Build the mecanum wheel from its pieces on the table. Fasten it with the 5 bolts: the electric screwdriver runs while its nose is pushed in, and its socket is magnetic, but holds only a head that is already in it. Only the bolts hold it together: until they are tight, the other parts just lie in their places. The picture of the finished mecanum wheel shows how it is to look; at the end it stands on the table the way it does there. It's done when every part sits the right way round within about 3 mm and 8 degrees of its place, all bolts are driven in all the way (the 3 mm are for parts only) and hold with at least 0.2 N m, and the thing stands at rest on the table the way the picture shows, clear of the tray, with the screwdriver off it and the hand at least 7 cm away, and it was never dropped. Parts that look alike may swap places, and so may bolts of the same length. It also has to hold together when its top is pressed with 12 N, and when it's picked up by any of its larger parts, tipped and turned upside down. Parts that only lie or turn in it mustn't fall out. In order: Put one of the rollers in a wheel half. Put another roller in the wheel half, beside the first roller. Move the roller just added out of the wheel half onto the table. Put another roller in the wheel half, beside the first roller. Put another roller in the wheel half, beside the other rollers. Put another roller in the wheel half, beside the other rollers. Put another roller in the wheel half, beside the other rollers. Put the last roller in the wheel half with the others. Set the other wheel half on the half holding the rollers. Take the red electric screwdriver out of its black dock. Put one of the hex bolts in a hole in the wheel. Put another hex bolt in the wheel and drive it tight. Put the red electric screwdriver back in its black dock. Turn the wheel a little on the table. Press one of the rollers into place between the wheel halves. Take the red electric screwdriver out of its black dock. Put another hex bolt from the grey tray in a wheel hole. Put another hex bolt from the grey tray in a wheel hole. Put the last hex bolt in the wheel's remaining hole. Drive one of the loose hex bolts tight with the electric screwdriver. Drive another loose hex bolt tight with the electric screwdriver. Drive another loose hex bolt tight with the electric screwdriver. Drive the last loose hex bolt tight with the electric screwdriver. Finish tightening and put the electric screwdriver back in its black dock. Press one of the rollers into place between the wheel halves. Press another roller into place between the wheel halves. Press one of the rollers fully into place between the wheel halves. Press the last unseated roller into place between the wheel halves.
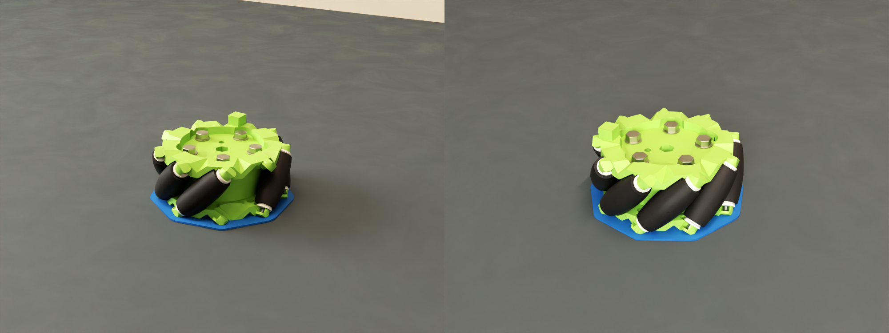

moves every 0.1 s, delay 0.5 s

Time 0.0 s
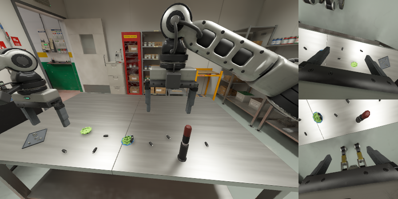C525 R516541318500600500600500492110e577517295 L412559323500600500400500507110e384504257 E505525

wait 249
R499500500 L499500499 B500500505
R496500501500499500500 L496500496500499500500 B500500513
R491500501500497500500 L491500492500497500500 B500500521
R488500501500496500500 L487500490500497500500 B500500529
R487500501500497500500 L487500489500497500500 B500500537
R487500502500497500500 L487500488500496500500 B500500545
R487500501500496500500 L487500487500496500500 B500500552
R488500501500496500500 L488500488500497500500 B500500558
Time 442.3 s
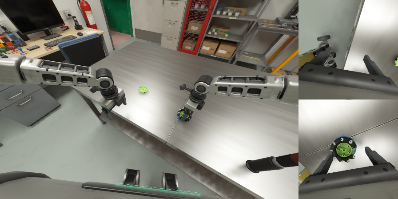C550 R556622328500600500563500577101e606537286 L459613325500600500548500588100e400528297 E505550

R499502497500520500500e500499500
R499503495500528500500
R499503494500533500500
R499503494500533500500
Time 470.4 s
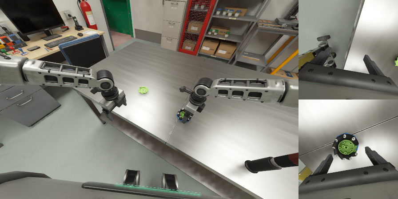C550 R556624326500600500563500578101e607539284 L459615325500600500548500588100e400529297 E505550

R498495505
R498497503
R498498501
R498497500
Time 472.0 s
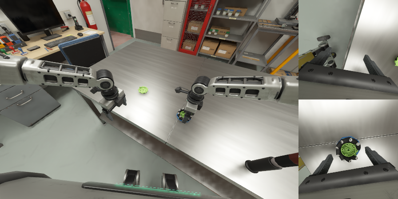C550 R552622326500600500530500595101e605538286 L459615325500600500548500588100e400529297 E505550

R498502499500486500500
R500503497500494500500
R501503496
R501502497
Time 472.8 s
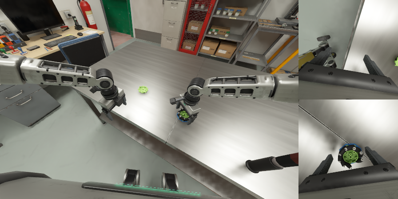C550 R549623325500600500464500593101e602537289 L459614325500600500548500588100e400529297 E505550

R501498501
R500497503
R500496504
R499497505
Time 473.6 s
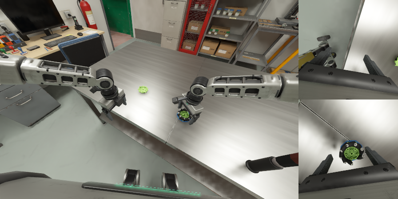C550 R551621325500600500464500593101e605536287 L459614325500600500548500588100e400529297 E505550

R487484497
R487488496e495492505
R491494497 Le500499500
hold
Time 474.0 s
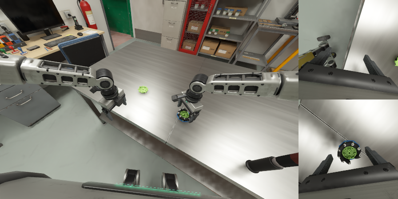C550 R550619326500600500464500593101e604535288 L459614325500600500548500588100e400529297 E505550

hold
hold
hold
hold
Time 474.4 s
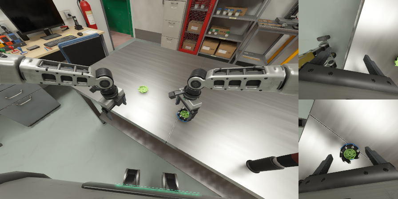C550 R546612325500600500464500593101e602531289 L459612325500600500548500588100e400528297 E505550

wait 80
R500499500
R500495500
R500488500
R500477500
R500468500
R500462501
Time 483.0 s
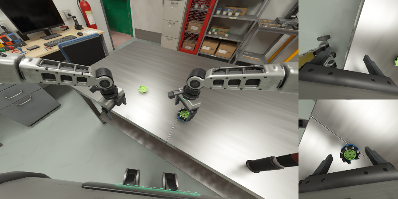C550 R545613325500600500464500593101e602531290 L459613325500600500548500588100e400528297 E505550

R500463501
R500471500
R500481500e500488498
R500491500
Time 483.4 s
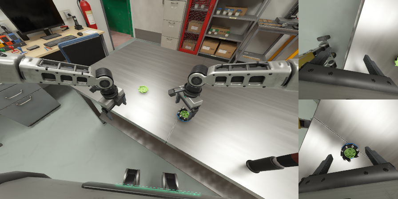C550 R545607325500600500464500593101e603528289 L459613325500600500548500588100e400528297 E505550

hold
hold
R500500500
hold
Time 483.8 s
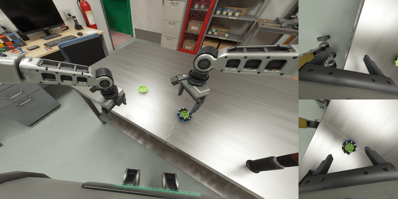C550 R545592325500600500464500593101e605522287 L459613325500600500548500588100e400528297 E505550

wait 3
R501500500 L501500501 B500500495
R505500498500502500500 L505500502500501500500 B500500484
R512500495500503500500 L512500504500503500500 B500500471
R518500492500505500500 L518500506500505500500 B500500458
R519500490500505500500 L520500507500506500500 B500500447
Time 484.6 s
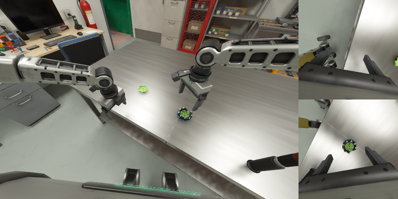C550 R545589325500600500464500593101e604519287 L459612325500600500548500588100e400527297 E505550

R518500490500505500500 L520499506500505500500 B500500438
R516500491500505500500 L518499505500505500500 B500500431
R513500492500504500500 L515500504500504500500 B500500426
R510501494500503500500 L511500503500503500500e511498506 B500500423
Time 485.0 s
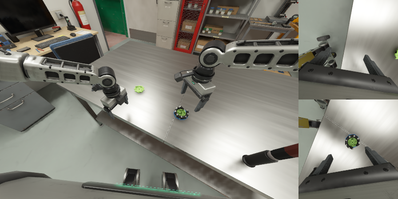C550 R548589324500600500467500594101e605519287 L463612326501600500550500586100e401527297 E505550

R507500496 L507500502 B500500424
B500500427
R499500501 L498501499 B500500432
R495500503500499500500 L494500499501499500500 B500500438
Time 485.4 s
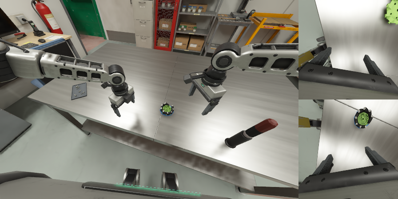C550 R556589320500600500475500597101e611519282 L471612329500600499557500582100e407528301 E505550

R491500505500498500500 L491500498501498500500 B500500448
R488500507500496500500 L487500496500496500500 B500500459
R484500509500495500500 L483500495500495500500 B500500471
R481500509500495500500 L480500494500495500500 B500500484
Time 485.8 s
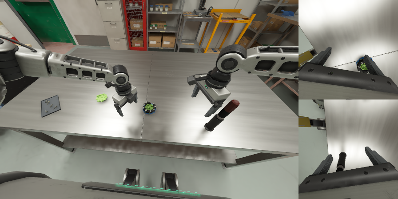C550 R558590318500600500477500597101e613520279 L473613330500600499559500581100e410529303 E505550

R480500510500495500500 L479500493500495500500
R482500509500495500500 L481500494500495500500
R487500506500496500500 L486500496500496500500
R493500503500498500500 L493500497
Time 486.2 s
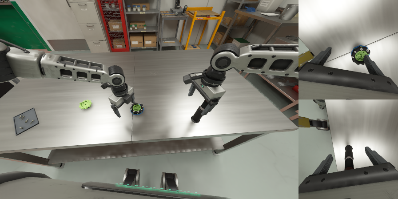C550 R553590321500600500472500596101e611520281 L468613328500600500554500584100e407528302 E505550

hold
hold
L500500500
hold
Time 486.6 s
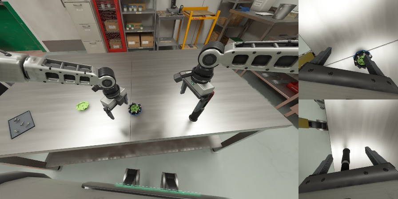C550 R546590325500600500466500594101e606520286 L461613326500600500549500587100e402528298 E505550

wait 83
L502500502500498500500
L506500505500495500500
L514500509500489500500
L522501515500482500500
L528503519500478500500
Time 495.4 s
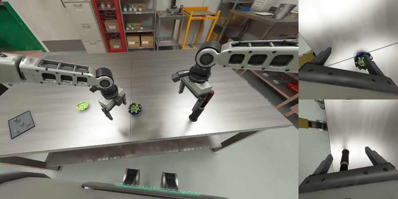C550 R545590325500600500465500594101e605520287 L459613325500600500548500588100e400528297 E505550

L528504521500478500500
L524507518500481500500
L517510513501487500500
L510511507501493500500
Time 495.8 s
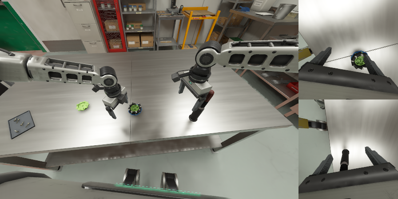C550 R545590325500600500465500594101e605520287 L464613328500600500537500593100e403528299 E505550

L503509503
L500506501
L500503500500500500500
hold
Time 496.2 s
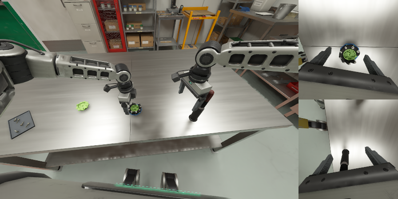C550 R545590325500600500465500594101e605520287 L474615336500600499508501600100e414532306 E505550

hold
hold
hold
hold
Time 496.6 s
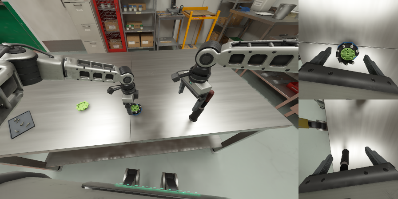C550 R545590325500600500465500594101e605520287 L476619337500600500504500600100e417534307 E505550

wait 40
L500497500
L500493500500500500503e499493500
L499486500
L496481500500500500494
L488481500500499500500
L479485501500498500492
L467491502500498500491
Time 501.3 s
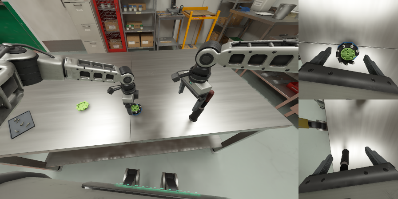C550 R545590325500600500465500594101e605520287 L476618337500600500504500600100e417534307 E505550

L457497502500498500492
L451500503500497500491e469496479
Re500500500 L449501504500497500492
L449503504500497500491e473498478
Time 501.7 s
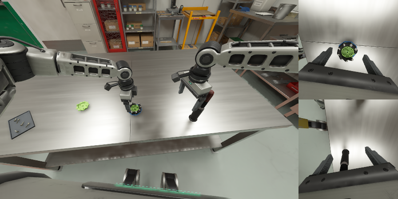C550 R545590325500600500465500594101e605521287 L474611337500600500504500600094e414530306 E505550

L449505503499497500492
L449500506500497500491
L448502503500497500492
L449501504500497500491
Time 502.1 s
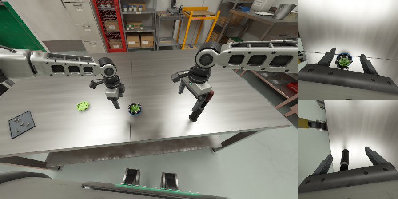C550 R545591325500600500465500594101e605521287 L457610338500600500500500600076e402529299 E505550

L450502504500497501500
L455503503500497501493
L460504502
L470503501500498500500
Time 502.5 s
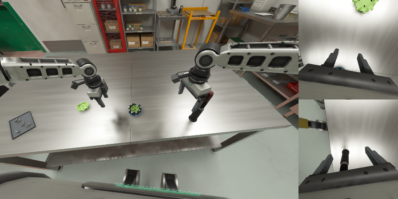C550 R545591325500600500465500594101e605521287 L432611340500600500495500600055e389530286 E505550

L481501501
L491500501
L497500500
L500500500500500500503
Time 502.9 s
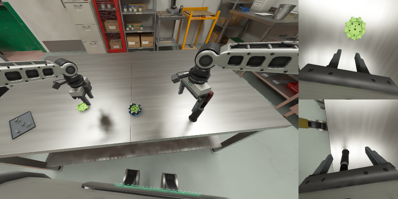C550 R545591325500600500465500594101e605521287 L414612341500600500491500600042e385530281 E505550

hold
L500500500500500500494
hold
hold
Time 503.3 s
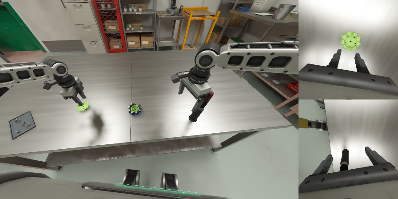C550 R545591325500600500465500594101e605521287 L404613342500600500490500599042e383531278 E505550

hold
hold
hold
hold
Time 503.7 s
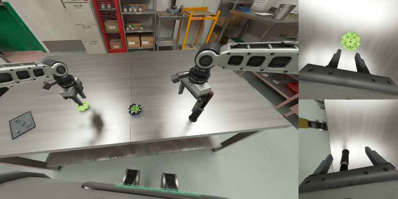C550 R545591325500600500465500594101e605521287 L404613342500600500490500599040e383531278 E505550

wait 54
L500501500500501500505
L498502500500505500500
L496503501500512500515
L493505501500520500500
L491509502500528500517
L489511502500534500500
L488513502500534500510
L490515502501529500500
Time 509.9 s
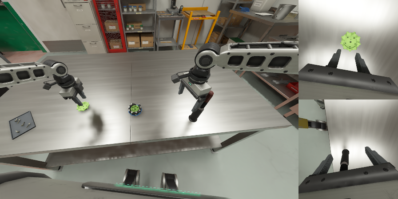C550 R545591325500600500465500594101e605521287 L404613342500600500495500600058e383531278 E505550

L493516502501521500500
L496516501500512501500
L498513501500505501500e504502506
L500509500500502500500
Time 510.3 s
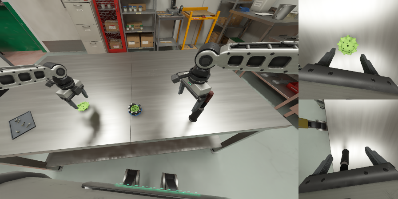C550 R545591325500600500465500594101e605521287 L400617342500600500531500595077e383533278 E505550

L500504500500500500504
L500502500500500500500
L500501500500500500497
L500500500
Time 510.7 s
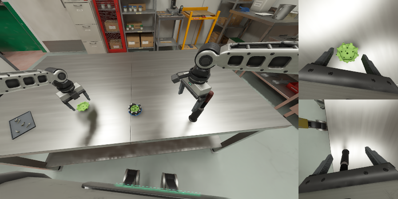C550 R545591325500600500465500594101e605521287 L397623343500600500560500580087e385536280 E505550

hold
hold
hold
hold
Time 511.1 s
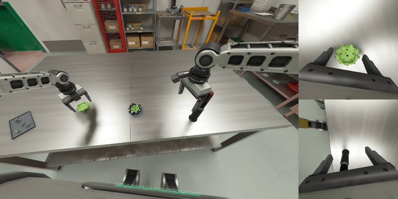C550 R545591325500600500465500594101e605521287 L397626343500600500561500579091e385536281 E505550

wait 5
L500500500500500500497
hold
L500500500500500500497
hold
L500500500500500500497
hold
L500500500500500500497
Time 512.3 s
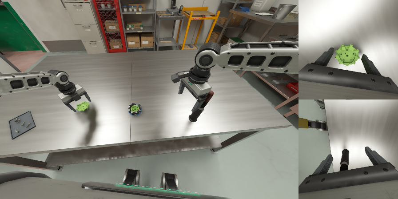C550 R545591325500600500465500594101e605521287 L397626343500600500561500579085e385536281 E505550

hold
L500500500500500500497
hold
hold
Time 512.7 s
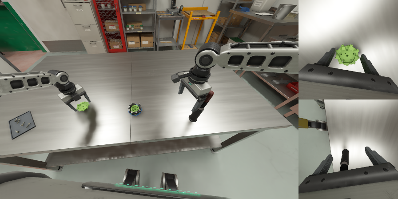C550 R545591325500600500465500594101e605521287 L397626343500600500561500579079e385536281 E505550

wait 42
L500499500
L500497500
L500492500
L500486499
L501481499
L504479499500499500500
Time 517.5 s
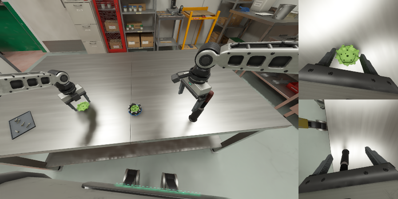C550 R545591325500600500465500594101e605521287 L397626343500600500561500579075e385536281 E505550

L510481500500498500500
L520485499500496500500
L530490498500494500500
L539494498500492500500
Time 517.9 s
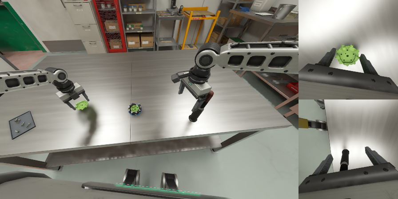C550 R545591325500600500465500594101e605521287 L397621343500600500561500579075e384535280 E505550

L544498497500491500500e509496513
L547499497500491500500
L547500496500491499500
L547501496499491499500
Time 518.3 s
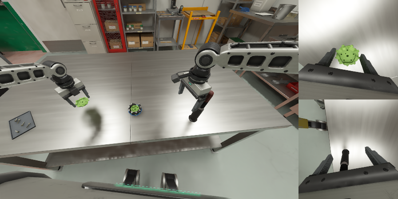C550 R545591325500600500465500594101e605521287 L403614342500600500558500582075e383532278 E505550

L547500497499490500500e518500521
L548499497500490500500
L547498497500491500500
L547499497500491500500
